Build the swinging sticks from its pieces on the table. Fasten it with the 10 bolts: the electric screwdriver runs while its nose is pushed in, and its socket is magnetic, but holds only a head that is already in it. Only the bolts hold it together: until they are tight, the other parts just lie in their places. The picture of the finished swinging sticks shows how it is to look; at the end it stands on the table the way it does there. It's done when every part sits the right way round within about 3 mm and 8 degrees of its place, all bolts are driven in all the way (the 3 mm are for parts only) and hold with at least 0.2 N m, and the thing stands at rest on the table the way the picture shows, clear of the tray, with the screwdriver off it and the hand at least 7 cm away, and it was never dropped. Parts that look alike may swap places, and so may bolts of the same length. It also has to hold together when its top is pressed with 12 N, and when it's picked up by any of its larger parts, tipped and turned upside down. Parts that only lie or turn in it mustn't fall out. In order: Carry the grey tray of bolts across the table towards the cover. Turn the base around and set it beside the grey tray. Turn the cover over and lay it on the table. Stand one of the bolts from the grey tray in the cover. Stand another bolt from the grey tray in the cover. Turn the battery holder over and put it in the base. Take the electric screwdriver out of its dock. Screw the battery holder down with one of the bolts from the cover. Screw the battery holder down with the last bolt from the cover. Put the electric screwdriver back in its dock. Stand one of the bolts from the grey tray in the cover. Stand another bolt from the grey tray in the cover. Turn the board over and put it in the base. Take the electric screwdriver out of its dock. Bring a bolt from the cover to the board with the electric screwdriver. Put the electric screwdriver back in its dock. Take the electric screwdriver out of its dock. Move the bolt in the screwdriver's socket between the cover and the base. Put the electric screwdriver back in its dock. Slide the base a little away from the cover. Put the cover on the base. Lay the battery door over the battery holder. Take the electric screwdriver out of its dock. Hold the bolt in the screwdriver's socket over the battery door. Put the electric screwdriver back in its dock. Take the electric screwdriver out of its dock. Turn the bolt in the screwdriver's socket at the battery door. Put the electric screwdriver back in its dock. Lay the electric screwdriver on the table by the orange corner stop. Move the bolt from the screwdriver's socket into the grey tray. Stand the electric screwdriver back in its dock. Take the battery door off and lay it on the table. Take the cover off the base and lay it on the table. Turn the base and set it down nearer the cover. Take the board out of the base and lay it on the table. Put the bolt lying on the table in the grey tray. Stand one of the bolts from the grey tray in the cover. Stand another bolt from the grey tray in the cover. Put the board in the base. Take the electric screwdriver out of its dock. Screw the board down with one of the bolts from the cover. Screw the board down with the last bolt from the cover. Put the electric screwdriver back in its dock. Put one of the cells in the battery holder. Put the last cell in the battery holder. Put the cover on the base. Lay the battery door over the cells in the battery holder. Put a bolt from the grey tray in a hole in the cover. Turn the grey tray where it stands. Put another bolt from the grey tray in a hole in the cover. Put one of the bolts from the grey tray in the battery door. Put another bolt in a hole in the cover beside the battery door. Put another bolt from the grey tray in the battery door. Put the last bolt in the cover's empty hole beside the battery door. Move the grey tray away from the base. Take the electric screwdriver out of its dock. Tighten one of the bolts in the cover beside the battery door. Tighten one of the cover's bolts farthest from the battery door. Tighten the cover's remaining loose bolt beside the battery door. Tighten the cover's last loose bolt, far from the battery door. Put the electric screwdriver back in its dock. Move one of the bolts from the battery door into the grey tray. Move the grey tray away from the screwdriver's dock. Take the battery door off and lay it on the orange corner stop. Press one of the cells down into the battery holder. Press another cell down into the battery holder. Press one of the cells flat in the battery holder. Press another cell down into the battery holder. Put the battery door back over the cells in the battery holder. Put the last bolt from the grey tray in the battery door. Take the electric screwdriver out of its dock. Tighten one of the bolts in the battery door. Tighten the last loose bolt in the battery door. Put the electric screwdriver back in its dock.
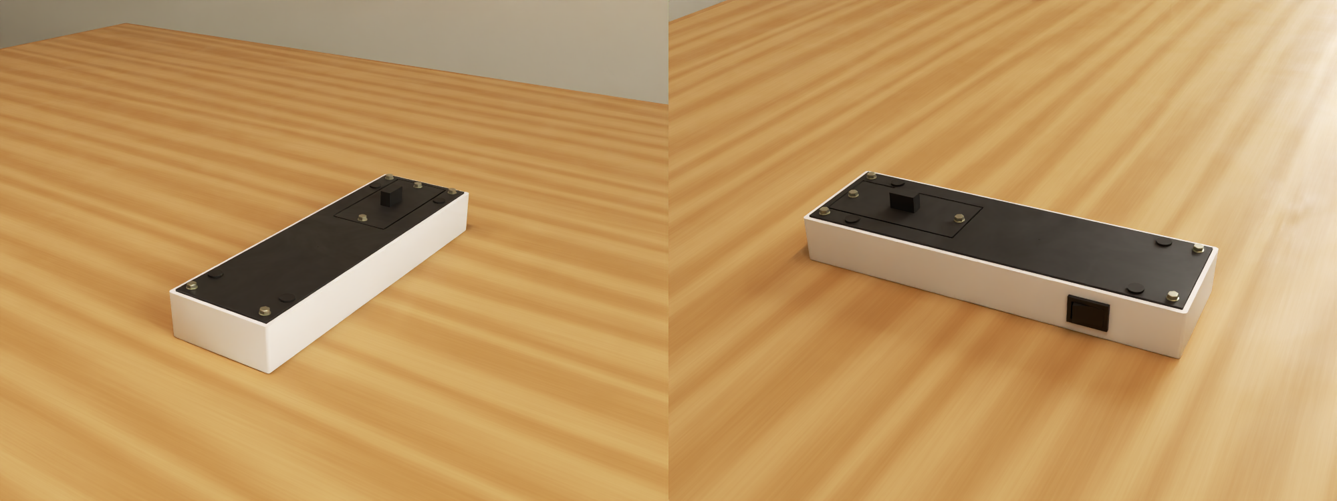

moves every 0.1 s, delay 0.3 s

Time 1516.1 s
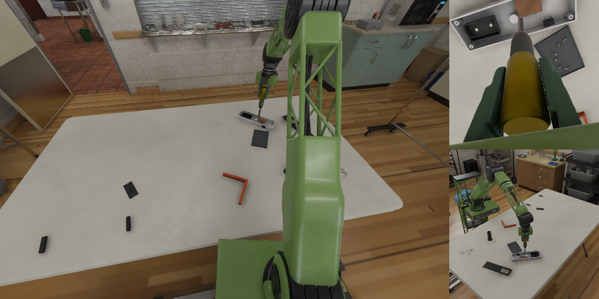C548 R555641482492599486585500447034e555519391 E502548

hold
hold
hold
hold
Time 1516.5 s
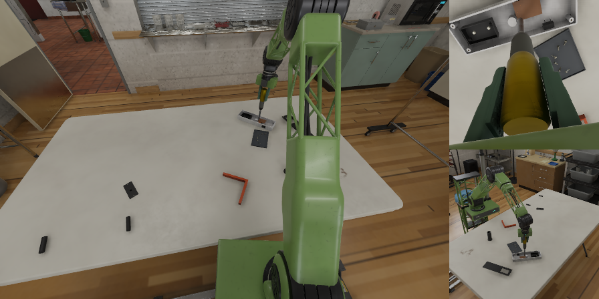C548 R556644482492599486585500447034e556520392 E502548

hold
hold
hold
hold
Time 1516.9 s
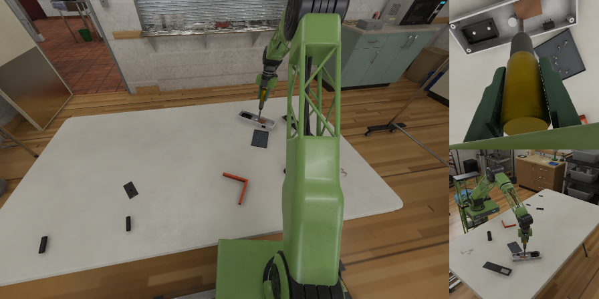C548 R556644482492599486585500447034e556520392 E502548

hold
hold
hold
hold
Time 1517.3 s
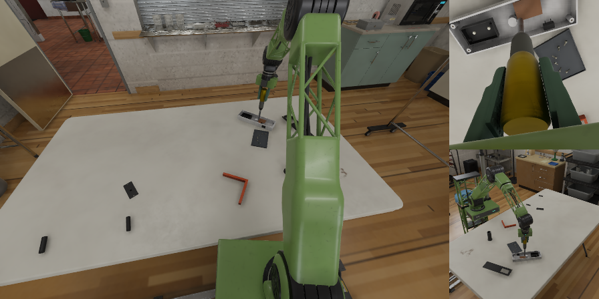C548 R556644482492599486585500447034e556520392 E502548

hold
hold
hold
hold
